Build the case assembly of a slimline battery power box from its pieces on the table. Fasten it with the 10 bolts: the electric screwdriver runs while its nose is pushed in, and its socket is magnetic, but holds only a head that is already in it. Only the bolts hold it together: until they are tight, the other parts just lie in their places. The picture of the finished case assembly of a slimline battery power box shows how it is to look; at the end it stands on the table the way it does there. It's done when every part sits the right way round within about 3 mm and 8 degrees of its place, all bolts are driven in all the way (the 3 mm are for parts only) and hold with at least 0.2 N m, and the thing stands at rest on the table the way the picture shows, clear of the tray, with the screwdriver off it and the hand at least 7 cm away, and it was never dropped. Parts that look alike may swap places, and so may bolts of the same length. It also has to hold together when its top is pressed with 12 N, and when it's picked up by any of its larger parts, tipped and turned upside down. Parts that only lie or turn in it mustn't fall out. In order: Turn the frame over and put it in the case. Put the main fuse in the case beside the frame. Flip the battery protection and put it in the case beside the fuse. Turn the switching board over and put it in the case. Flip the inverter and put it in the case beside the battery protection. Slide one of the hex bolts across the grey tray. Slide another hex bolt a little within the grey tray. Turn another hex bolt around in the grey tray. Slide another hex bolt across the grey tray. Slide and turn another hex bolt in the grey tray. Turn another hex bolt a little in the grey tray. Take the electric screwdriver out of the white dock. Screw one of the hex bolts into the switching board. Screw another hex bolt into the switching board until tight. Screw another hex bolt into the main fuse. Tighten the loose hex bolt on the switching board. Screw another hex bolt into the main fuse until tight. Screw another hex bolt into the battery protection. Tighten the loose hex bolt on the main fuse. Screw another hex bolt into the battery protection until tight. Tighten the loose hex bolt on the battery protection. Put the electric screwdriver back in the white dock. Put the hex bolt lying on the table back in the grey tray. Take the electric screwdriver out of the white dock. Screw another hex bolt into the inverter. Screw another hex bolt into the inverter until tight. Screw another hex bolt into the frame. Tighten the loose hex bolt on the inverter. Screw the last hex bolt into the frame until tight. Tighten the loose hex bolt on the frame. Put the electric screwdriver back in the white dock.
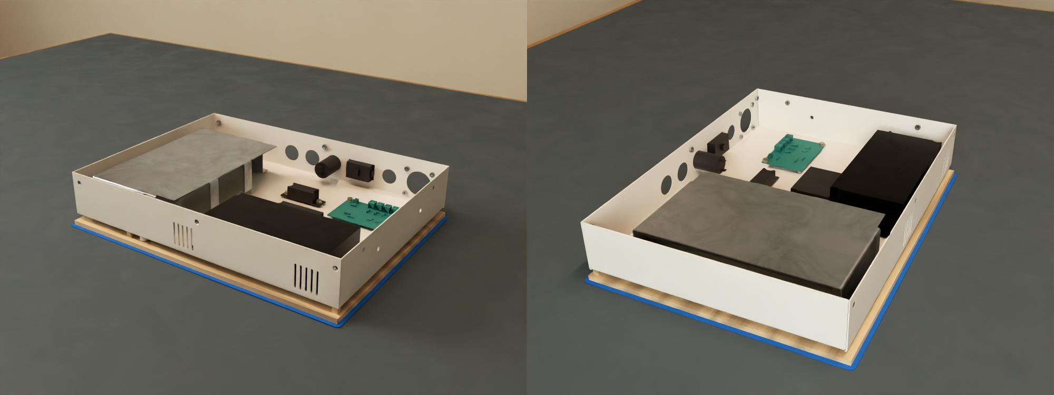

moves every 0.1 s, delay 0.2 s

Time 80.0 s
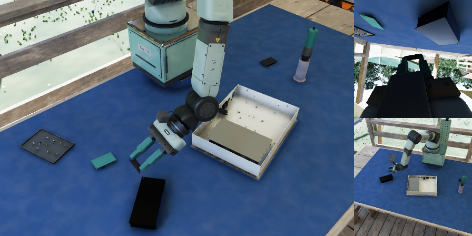C543 R482684404428556459565534432031e528576460

R540500512516490498500
R539500512517491498500
R537500514517491498500
R537501517518491498500
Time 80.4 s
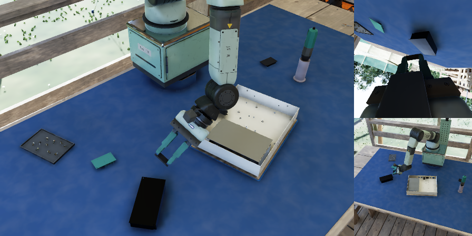C543 R499684409435567463575546453031e529570464

R536501518518492498500
R534502519518492497500
R533502520518492497500
R532501521518492497500
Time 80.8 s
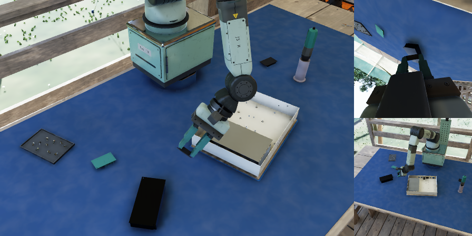C543 R514684416442577474581553476031e527567465

R530500521517492497500
R529500522517492497500
R528501523517491497500
R528501525518491497500e494506494
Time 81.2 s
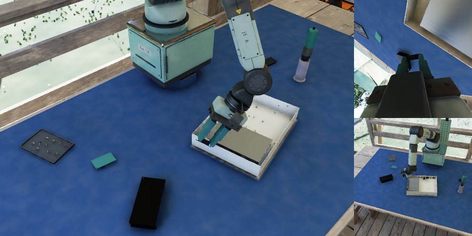C543 R527685426448584488585553500031e525567464

R527501527518491497500
R526501529517491497500
R525501530516490497500
R524501529516490496500
